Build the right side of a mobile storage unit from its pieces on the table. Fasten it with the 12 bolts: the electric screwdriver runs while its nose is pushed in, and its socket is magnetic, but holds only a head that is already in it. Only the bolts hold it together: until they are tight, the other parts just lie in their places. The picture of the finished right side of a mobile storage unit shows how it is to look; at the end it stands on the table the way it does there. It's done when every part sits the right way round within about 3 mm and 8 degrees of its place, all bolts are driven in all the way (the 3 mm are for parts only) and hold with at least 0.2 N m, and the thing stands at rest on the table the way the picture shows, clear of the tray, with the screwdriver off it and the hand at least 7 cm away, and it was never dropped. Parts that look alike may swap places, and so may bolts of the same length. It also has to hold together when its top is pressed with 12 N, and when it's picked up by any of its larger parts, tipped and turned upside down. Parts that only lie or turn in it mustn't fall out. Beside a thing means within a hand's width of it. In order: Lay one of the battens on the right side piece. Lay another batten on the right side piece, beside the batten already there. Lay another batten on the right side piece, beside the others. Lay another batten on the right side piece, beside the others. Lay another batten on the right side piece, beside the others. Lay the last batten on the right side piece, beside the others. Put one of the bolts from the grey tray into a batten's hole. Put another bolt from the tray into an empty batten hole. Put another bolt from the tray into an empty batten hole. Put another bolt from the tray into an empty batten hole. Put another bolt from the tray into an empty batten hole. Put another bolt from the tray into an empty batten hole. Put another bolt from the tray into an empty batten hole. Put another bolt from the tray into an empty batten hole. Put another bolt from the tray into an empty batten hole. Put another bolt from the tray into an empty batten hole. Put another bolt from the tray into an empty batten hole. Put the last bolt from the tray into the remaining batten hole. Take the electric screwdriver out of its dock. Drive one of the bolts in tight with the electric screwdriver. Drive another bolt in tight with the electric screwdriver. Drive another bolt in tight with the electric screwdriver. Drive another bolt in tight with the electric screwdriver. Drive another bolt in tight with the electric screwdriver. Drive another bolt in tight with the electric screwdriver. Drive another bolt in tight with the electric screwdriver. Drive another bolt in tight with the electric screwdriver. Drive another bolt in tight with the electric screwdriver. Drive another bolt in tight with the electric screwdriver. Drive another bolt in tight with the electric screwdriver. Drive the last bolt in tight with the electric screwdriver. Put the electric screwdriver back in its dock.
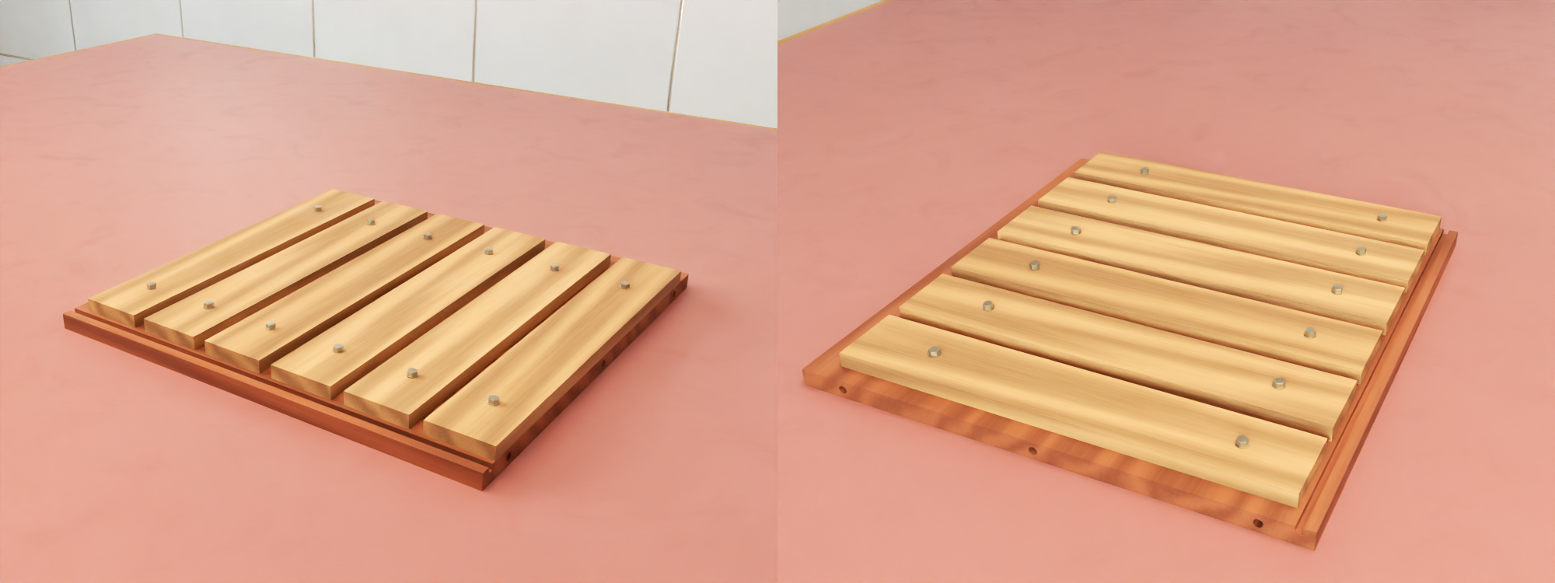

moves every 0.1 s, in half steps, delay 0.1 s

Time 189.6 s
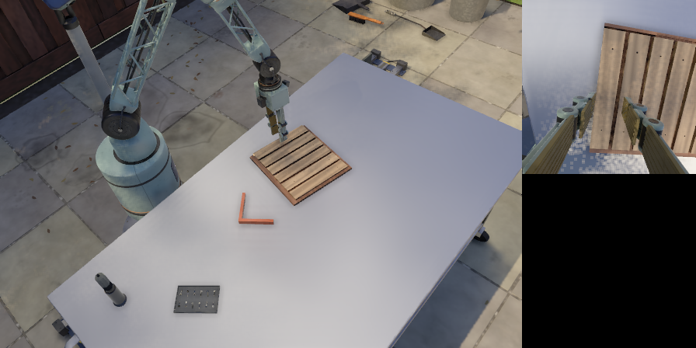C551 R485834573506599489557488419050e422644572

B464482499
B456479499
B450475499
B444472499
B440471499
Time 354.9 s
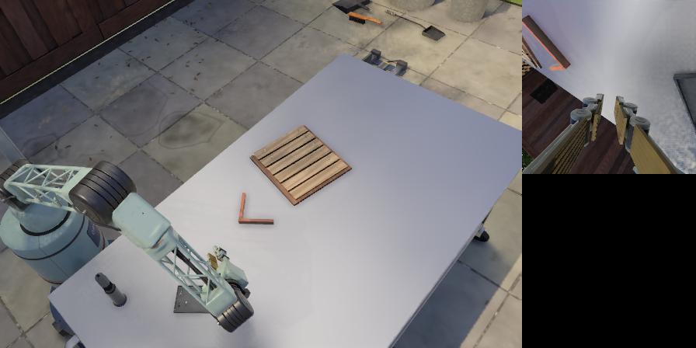C551 R425839437470551580432547444022e383704408

R471504434499528527500
R471504434501528525500
R468506432501530525500
R469504428501530527500
R470502423501528527500
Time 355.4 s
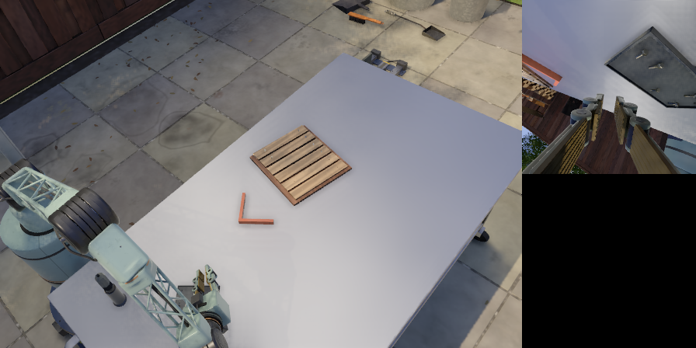C551 R417840419481545587411529466022e373708392

R472502423499528527500
R470504423499526525500
R472510431500524521500
R476518445501520516500
R481516464499514513500
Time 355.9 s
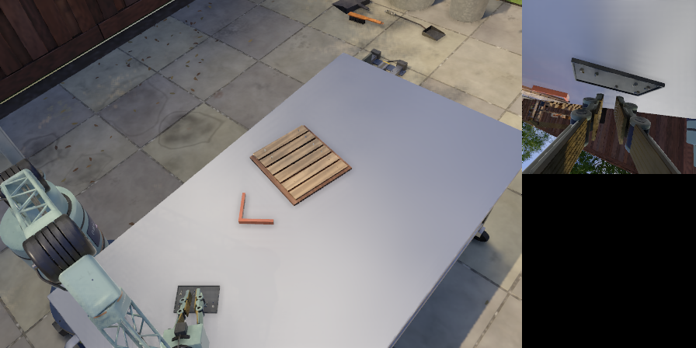C551 R409842399494542591401507490022e361712377

R493510483
R499502496499502502500
hold
hold
hold
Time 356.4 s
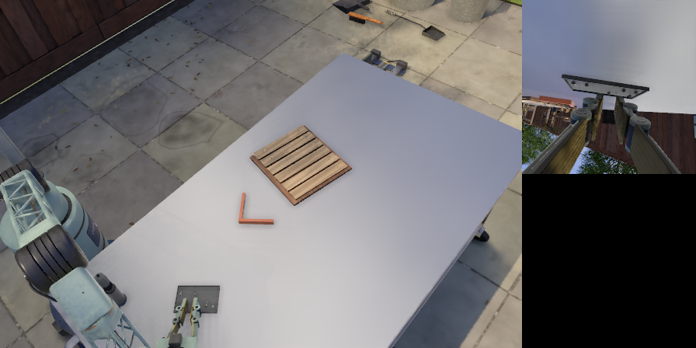C551 R407844394498541591400501497022e358714373

hold
hold
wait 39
R500502506500498500490
R503504524500496500500
R505506540500492500500
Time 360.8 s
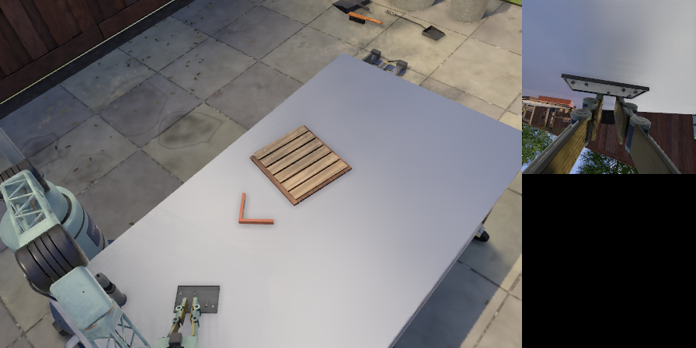C551 R407844395497542591400501496019e358713373

R506508548500490500500
R503510545500490500500
R502510537
R500508523500496500500
R499506511
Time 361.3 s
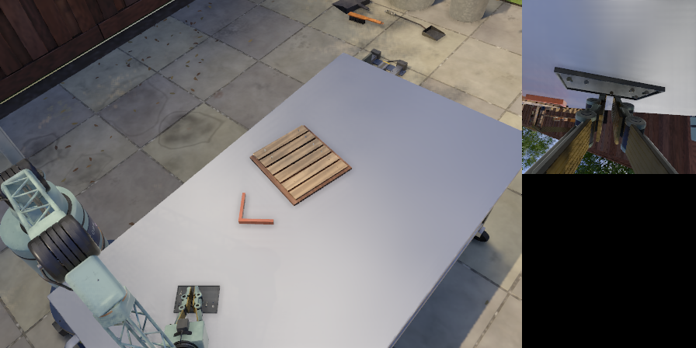C551 R408846406491541591401501490012e364713379

hold
hold
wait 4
R499500498
R499500496
R499502496
